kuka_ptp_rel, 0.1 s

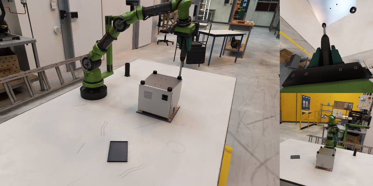R joints -4 35 10 40 -128 -117 158, 510 145 356, 9 35 -93, -97 26 0, 33. Camera 752 -830 563, -40 80 -45, 88 47 5

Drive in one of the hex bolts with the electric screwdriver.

PTP_REL {A1 0.00, A2 -0.12, A3 -0.09, A4 0.39, A5 -0.13, A6 0.38, A7 -0.31}
GRIP(0.5)
